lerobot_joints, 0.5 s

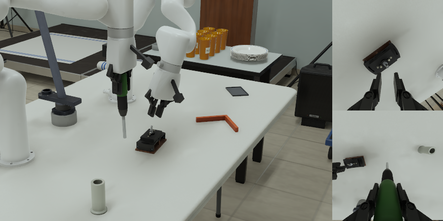R joints 79 -34 -49 123 -25 82 39, 422 -228 301, -1 0 -100, 0 -100 0, 37. L joints 148 -31 -106 121 -15 51 23, 415 4 137, -20 -22 -95, -41 -86 29, 26. Camera 1199 -1410 786, -43 82 -37, 88 47 2
{"right_j1.pos": 79.3, "right_j2.pos": -34.1, "right_j3.pos": -49.4, "right_j4.pos": 123.2, "right_j5.pos": -25.2, "right_j6.pos": 81.8, "right_j7.pos": 39.5, "right_grip.pos": 41, "left_j1.pos": 147.7, "left_j2.pos": -30.5, "left_j3.pos": -106.2, "left_j4.pos": 121.1, "left_j5.pos": -15.4, "left_j6.pos": 51.3, "left_j7.pos": 22.8, "left_grip.pos": 29}

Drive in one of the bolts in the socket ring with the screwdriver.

{"right_j1.pos": 79.2, "right_j2.pos": -34.2, "right_j3.pos": -49.3, "right_j4.pos": 123.1, "right_j5.pos": -25.2, "right_j6.pos": 82.0, "right_j7.pos": 39.5, "right_grip.pos": 0, "left_j1.pos": 163.4, "left_j2.pos": -20.2, "left_j3.pos": -116.2, "left_j4.pos": 121.9, "left_j5.pos": -22.0, "left_j6.pos": 50.6, "left_j7.pos": 65.0, "left_grip.pos": 29}
